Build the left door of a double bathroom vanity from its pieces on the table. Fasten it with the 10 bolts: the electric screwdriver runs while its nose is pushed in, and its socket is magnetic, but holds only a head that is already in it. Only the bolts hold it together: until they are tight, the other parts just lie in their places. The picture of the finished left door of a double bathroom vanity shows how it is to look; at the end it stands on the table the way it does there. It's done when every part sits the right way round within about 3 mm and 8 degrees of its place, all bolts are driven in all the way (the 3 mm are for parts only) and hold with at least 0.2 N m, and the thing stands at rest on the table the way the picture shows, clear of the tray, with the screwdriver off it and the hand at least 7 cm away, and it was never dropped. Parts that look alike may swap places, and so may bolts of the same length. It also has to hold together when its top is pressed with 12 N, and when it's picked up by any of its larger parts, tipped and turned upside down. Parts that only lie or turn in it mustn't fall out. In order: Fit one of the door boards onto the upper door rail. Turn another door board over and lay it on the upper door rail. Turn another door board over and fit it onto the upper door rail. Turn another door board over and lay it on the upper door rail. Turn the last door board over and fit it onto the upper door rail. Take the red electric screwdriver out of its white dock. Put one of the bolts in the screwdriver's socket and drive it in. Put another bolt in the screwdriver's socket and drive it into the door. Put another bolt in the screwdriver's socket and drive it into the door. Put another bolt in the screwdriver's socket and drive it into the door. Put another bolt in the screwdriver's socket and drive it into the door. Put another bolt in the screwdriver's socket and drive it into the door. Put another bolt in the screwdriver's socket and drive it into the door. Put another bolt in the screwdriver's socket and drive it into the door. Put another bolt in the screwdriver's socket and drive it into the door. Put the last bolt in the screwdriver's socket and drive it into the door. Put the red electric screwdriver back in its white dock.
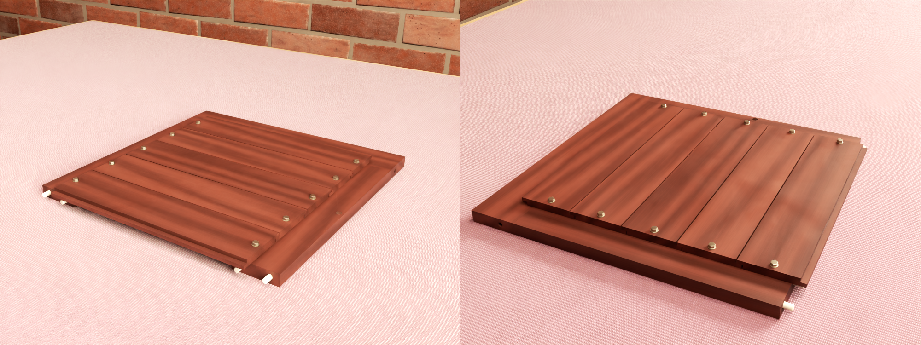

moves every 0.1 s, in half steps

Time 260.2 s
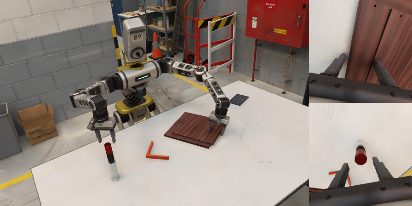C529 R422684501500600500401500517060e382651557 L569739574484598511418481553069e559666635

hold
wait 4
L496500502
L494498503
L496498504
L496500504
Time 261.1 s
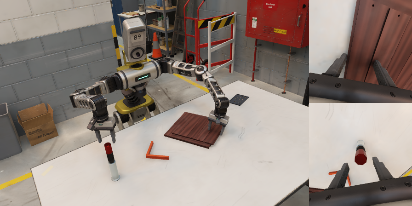C529 R422684501500600500401500517060e382651557 L568739575484598511418481553068e560666636

hold
L499500501
L499500501
L499500501
hold
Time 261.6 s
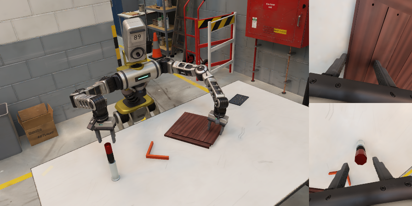C529 R422684501500600500401500517060e382651557 L568739575484598511418481553068e561665637

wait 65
R500502500
R500508500500494500500
R500518500500486500500 L501498499
R499536499500472500500 L503488497
R498552496500460500500 L503478497
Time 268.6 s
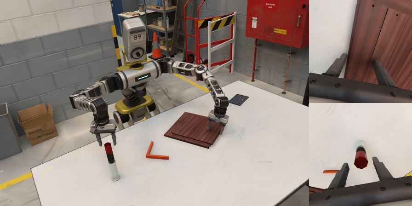C529 R422690501500600500400500501060e381652557 L568737575484598511418481553068e560665637

R498560496500454500500 L500468497
R500560500500454500500 L499464499
R499552501500466500500 L500470500
R497540500500478500500e493508502 L501478501
R500526500 L501488501
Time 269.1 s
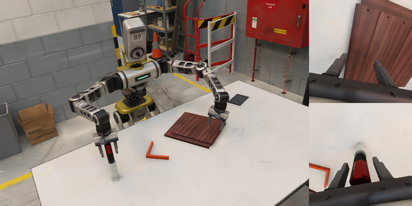C529 R422704500500600500405500470060e378657557 L568730575484598511418481553068e561661638

R501514499
R500508497500500500500
R499504499500500500460
R500500500500500500460
R500498500500500500460
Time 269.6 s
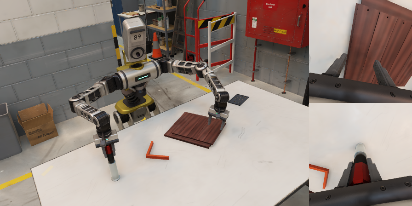C529 R422705500500600500405500470032e378658557 L568730575484598511418481553068e561660638

R500500500500500500468
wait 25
R500498500 L500500500500500500508
R500492500 L497494509
R500482500 L495486520499500499500
R500462500 L492474540497500494500
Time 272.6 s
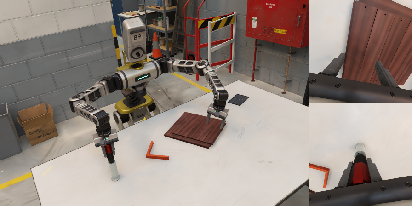C529 R421703500500600500405500470032e378658557 L567728578485598510417482553076e563659640

R501446501 L486466558496500493500
R501432501 L480458575494500492500
R501426501 L479456588493500490500
R501426501 L478458595493500490500e526460606
R503426500 L478464598496500490500
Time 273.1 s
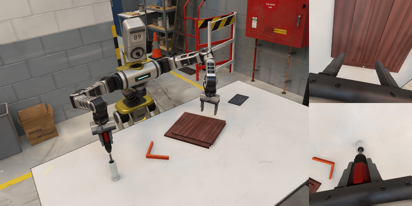C529 R422685500500600500405500470032e382651557 L562716600495600503416494554076e573647666

R503426503500498500500 L481472590496500490500
R506426508500496500500 L483480575496500493500
R512428520500494500500e514456508 L487488554497500494500
R519428532500490500500e507448515 L494494536
R527428548499484501500e500448520 L498496517
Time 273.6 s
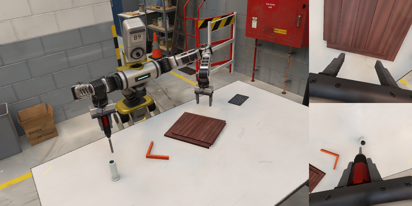C529 R425665506500600500407500463032e386641558 L559712616500600500416501554076e575647685

R532432562500478500500e493448524
R537446571500476500500e488450527 L500500500
R538464576500474500500e485456530
R538486578500472500500e482468527
R540506580501472499500e481478523
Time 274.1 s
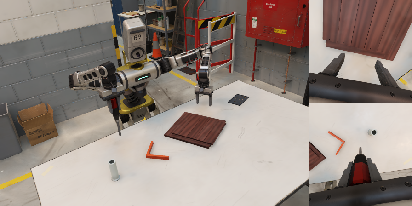C529 R436655526499600499419499442032e383629565 L559712616500600500416500554076e575647686

R541532578501474499500
R540548574501476499500
R532554562503480500500e487510499
R525550549503484500500
R518536534500488500500
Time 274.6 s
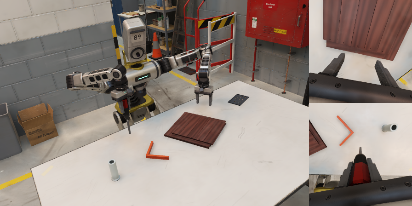C529 R444668542499600500431500427032e379629567 L559712616500600500416500554076e575646686

R510520521500494500500
R504506510
hold
R500498500
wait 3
R497498500 L499500499 B496500496
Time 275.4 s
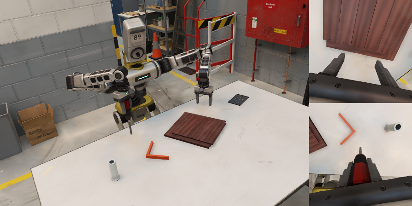C529 R445670544499600500433500426032e378630566 L559712616500600500416500554076e575647686

R492498500 L497500492500502500500 B488500488
R479496502499504499500 L491498483499506499500 B477500478
R466496504499508499500 L485498475499508499500 B467501468
R462498505500508500500 L481498471500508500500 B459502459
R463498506500508500500 L480498472500508500500 B451502451
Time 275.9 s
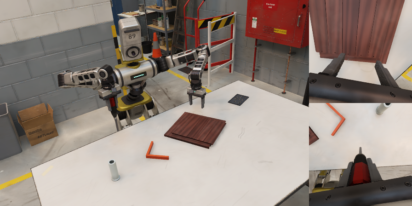C529 R421670558500600500423500436032e357633587 L544712612500600500425500566076e569645679

R466496506500508500500 L480500475500506500500e489488468 B445503445
R469496509500506500500 L480498478500506500500 B439503440
R476496508500506500500 L484498482497506500500 B436504436
R483496506 L487500488497504500500 B434504434
R489498506500502500500 L490500493500502500500 B433504433
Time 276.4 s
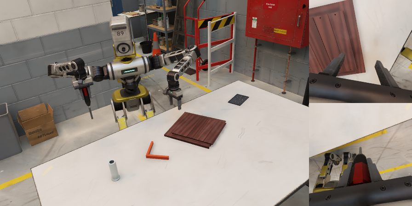C529 R375670600500600500408500461032e323637645 L509712617500600499447501585076e550643675

R496498504 L496500496500502500500 B434504434
L500500500 B437504437
R508496497 L509502503 B441504441
R514498491501498501500 L514502505500496500500 B447503447
R517498488501496501500 L517500508 B454502453
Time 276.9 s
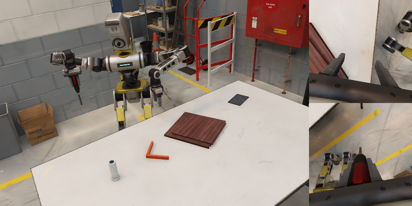C529 R348670650500600500401500484032e307636705 L482712636501600499468501595076e536644682

R519498485500494500500 L521500509501494501500 B462501461
R524498481500494500500 L526502511501494501500 B470501470
R528498477500492500500e517480480 L530502512500492500500 B480500480
R529498475500492500500 L534502513500492500500 B490500490
R528498474500492500500 L534500513500492500500 B498500500
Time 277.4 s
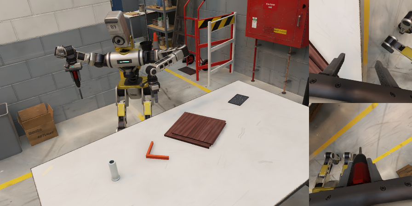C529 R346670668500600500401500487032e309632726 L479712648500600500472501596076e536645691

R529500472500492500500 L534500516500492500500 B500500510
R531498474500490500500 L533502518500490500500 B500500519
R531498480500490500500 L532500519500490500500 B500500528
R529498481499492501500 L532500519500492500500 B500500537
R528498480500492500500 L530500518500492500500 B499500545
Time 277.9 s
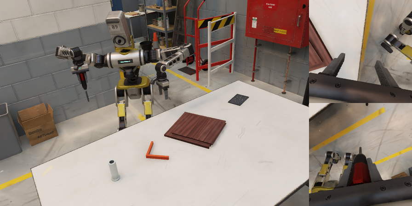C529 R363670655500600500404500471032e318629709 L497712658500600499456501590076e548648709

R529496484499492499500 L527500521500492500500 B499500553
R528498488499494499500 L525500521500492500500 B500500560
R525498488500494500500 L520500519501494499500 B500500566
R522498491500494500500 L516500518501496499500 B500500570
R521498495500494500500 L513500515500496500500 B500500574
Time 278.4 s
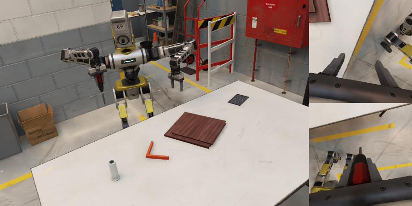C529 R396670640500600500417500444032e338628681 L523712683501600500431501573076e558652747

R517498497e515490495 L510500515500496500500 B500500578
R514498497500496500500 L507500513500496500500 B500500580
R511496500 L504500510 B500500580
L503500506 B500500579
L501498501 B500500578
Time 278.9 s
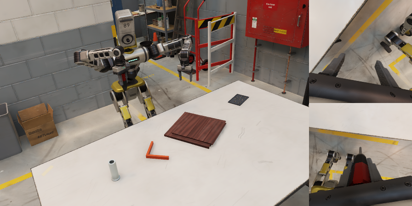C529 R436670636500600501440500420032e368626657 L542712718500600500411501546076e554654790

R496498502 L500498497 B500500576
R492498500499502499500 L498500493 B500500572
R489498497 L497500489500502500500 B500500567
R484498496500504500500 L495500485500504500500 B500500561
R480498495500506500500 L498500482500504500500 B500500555
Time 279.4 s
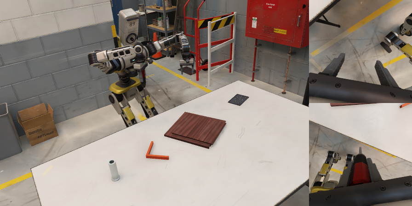C529 R465670642500600500462500407032e394627644 L548712748500600500403501523076e542653820

R479498493500506500500 L498500479500506500500 B500500547
R476498491500506500500 L498500473500506500500 B500500539
R473498491500506500500 L499500472500506500500 B500500531
R470498488500506500500 L499500469500508500500e512480467 B500500522
R470498488500508500500 L498500468500508500500 B500500512
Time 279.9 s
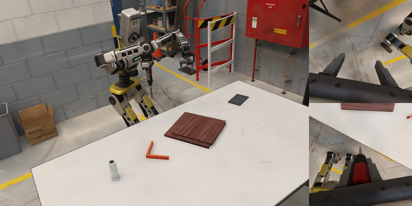C529 R474670645500600500470500405032e404629640 L548712757500600500401500515076e535649828

R469498487500508500500 L499498466500508500500
R470498488500508500500 L499498469500508500500
R477496492 L500500477
R489498497501502501500 L500500489500502500500
R497498500
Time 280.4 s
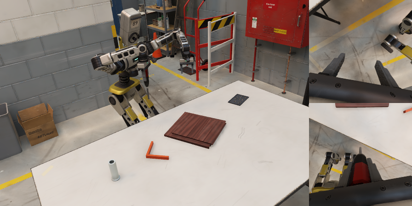C529 R469670643500600500465500406032e398631639 L548712751500600500402500519076e538646822

R499498499 L501500499
hold
hold
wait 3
B501500500
B507500500
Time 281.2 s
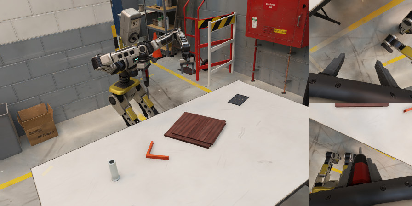C529 R469670642500600500465500406032e398631638 L549712751500600500402500520076e538646822

B517500500
B528500500
B539500500
B548500500
B555500501
